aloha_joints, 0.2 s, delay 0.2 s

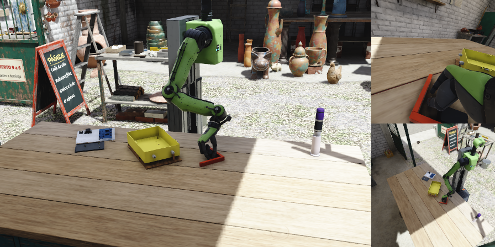R joints -9 43 93 -88 134, 364 -552 782, 34 -21 -92, -51 -86 0, 4, tips 15 33 124, 16 60 126, 6 44 74, -10 40 66. Torso joints 717. Base. Camera 1127 -1985 1590, -49 79 -37, 85 52 -3
[-0.162, 0.759, 1.620, -1.540, 2.346, 0.04, 0.015, 0.033, 0.124, 0.016, 0.060, 0.126, 0.006, 0.044, 0.074, -0.010, 0.040, 0.066, 0.717, 0.000, 0.000, 0.000]

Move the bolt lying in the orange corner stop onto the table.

[-0.160, 0.751, 1.600, -1.515, 2.337, 0.05, 0.015, 0.033, 0.124, 0.015, 0.060, 0.126, 0.006, 0.043, 0.074, -0.010, 0.041, 0.065, 0.717, 0.000, 0.000, 0.000]
